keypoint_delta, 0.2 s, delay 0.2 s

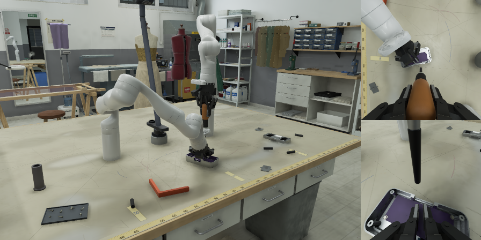R 117 560 1358, 21 71 68, 96 -1 -29, 8. L 128 343 1413, -3 100 -3, -64 1 76, 36. Camera 599, 0 27 96, 100 0 0

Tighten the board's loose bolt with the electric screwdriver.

R500507502494500501503500499 L545507440516501494484501510
